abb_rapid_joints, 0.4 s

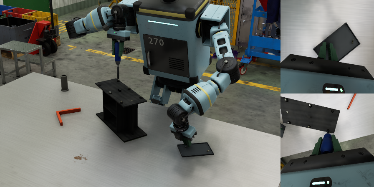R joints 96 36 -60 133 92 -115 98, 340 -146 344, 14 -1 -99, -8 -100 0, 29. L joints 86 35 -100 65 92 -88 -160, 459 312 27, -43 9 -90, 20 98 0, 10. Torso joints 480. Base. Camera 1841 858 966, -78 -45 -42, -50 86 1
T_ROB_R: MoveAbsJ [95.6,35.7,-59.5,133.0,91.9,-114.7,98.0], vmax, fine, tool0;
T_ROB_R: g_MoveTo 29.1;
T_ROB_L: MoveAbsJ [85.6,35.0,-99.7,65.2,92.2,-87.7,-160.4], vmax, fine, tool0;
T_ROB_L: g_MoveTo 9.6;
Set_torso [480.0];
Set_base [0.0,0.0,0.0];

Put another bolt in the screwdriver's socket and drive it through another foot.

T_ROB_R: MoveAbsJ [95.3,35.8,-59.7,133.1,91.5,-114.5,97.8], vmax, fine, tool0;
T_ROB_R: g_MoveTo 0.4;
T_ROB_L: g_MoveTo 9.8;
Set_base [-0.1,-0.1,0.0];
